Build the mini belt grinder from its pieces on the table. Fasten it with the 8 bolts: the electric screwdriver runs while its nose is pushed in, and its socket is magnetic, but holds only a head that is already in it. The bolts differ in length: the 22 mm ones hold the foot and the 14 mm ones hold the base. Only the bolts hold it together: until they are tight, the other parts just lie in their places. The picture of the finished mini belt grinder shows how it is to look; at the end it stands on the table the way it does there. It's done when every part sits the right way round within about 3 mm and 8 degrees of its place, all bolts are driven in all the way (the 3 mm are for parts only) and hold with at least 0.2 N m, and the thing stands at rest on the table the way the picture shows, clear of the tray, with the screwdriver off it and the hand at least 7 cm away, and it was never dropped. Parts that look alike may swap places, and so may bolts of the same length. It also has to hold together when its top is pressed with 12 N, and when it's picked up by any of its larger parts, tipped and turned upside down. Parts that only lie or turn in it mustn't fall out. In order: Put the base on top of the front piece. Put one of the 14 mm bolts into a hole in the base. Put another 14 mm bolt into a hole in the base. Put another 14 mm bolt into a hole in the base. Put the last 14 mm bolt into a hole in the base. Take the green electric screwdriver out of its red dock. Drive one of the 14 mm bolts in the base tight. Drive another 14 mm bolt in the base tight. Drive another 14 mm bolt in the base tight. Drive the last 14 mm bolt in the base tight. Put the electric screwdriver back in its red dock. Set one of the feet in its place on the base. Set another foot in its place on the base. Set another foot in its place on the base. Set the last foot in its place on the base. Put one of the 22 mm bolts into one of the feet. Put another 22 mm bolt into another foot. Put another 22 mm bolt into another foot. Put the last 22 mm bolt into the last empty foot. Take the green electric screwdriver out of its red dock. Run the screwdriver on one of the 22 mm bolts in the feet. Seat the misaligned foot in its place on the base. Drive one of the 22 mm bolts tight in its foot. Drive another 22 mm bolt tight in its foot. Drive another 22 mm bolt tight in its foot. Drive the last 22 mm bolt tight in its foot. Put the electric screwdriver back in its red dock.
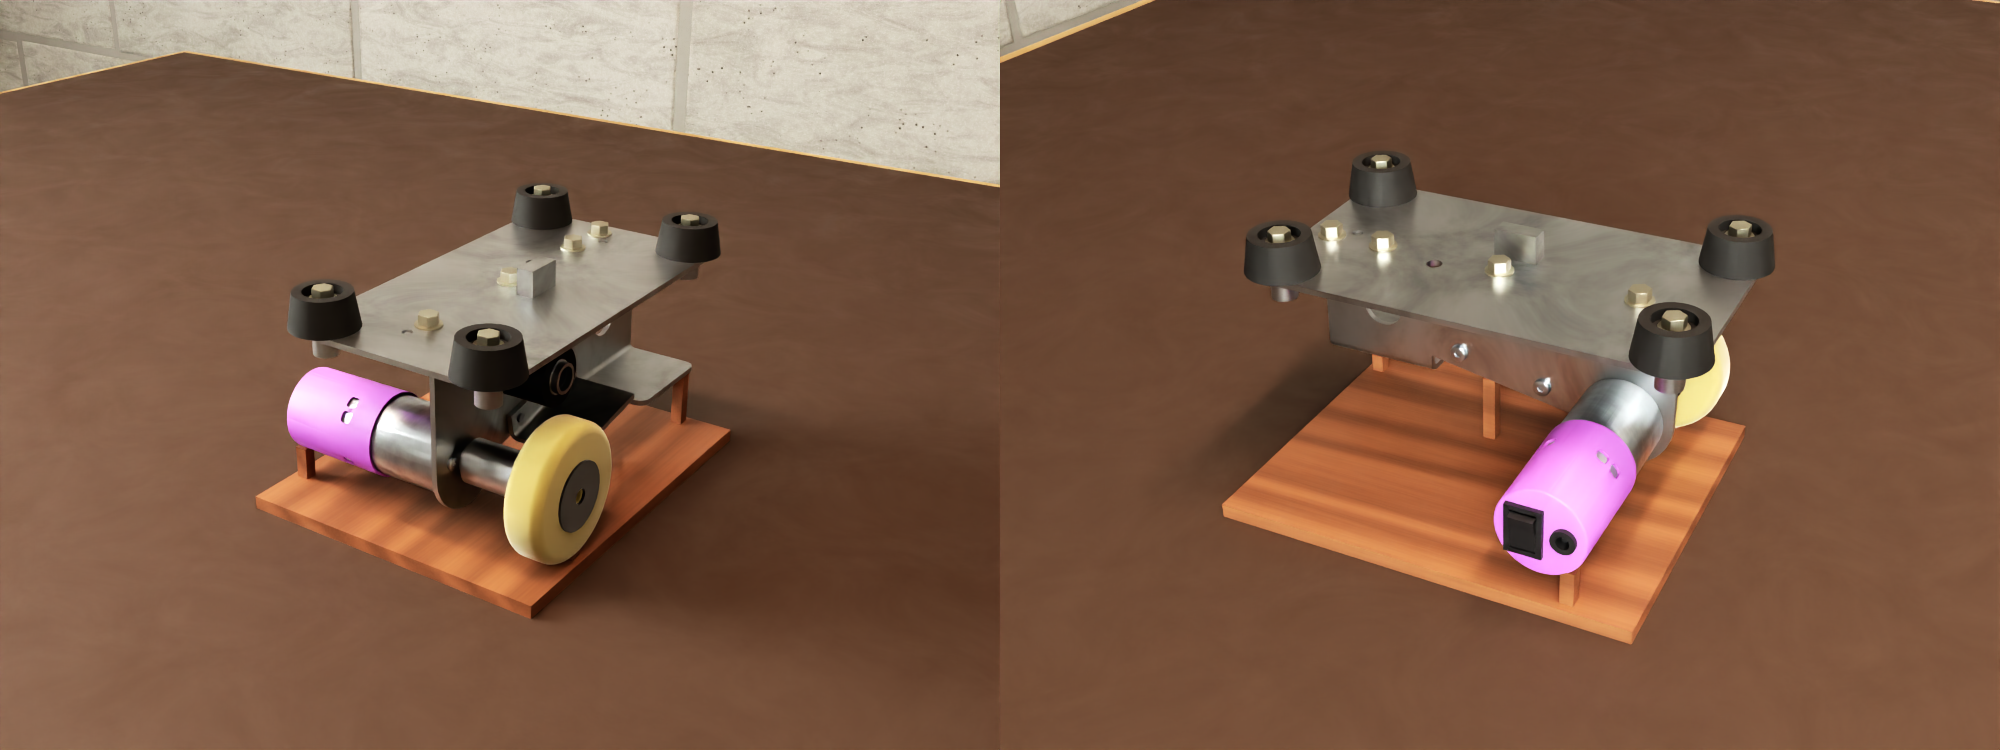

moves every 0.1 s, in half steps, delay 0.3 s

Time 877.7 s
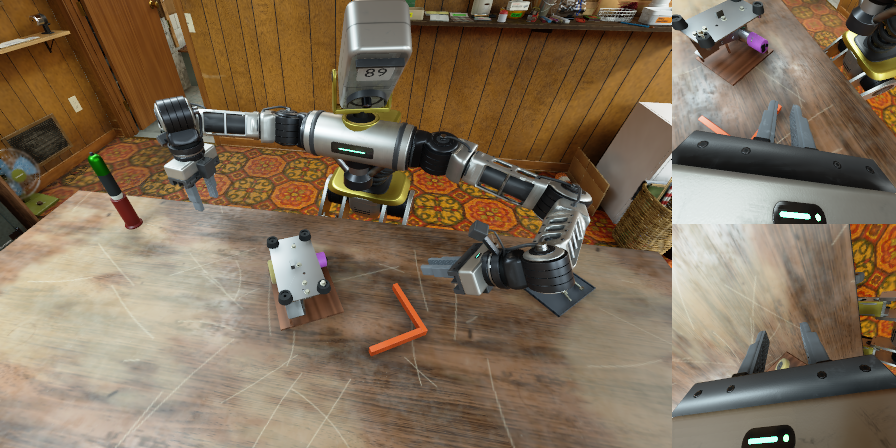C543 R422618396500600500533500595044e390593454 L548627356437559550567510573019e626609387

L616520520474522477500
L613520516472522477500
L609520514468520477500
L611522514464520476500
L613526516460520476500
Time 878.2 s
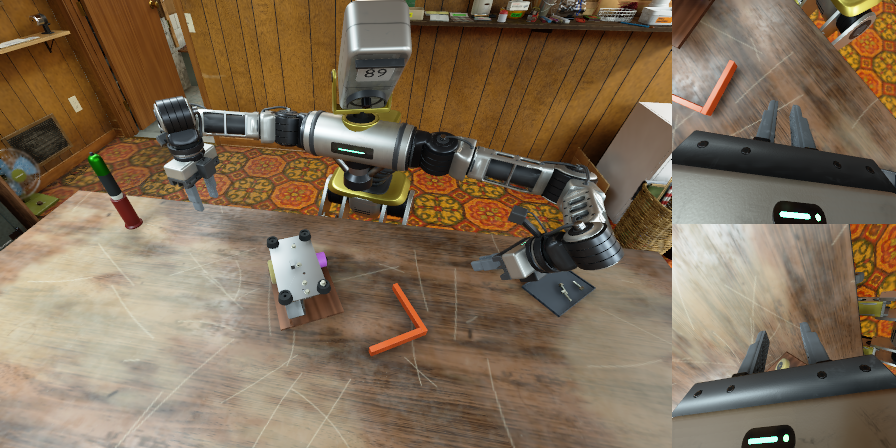C543 R422618396500600500533500595044e390593454 L581632363460579546583509555019e634605400

L611528516458520477500
L607528515454520477500e514484612
L605530513450520477500
L599532511448520478500
L584534507456516481500
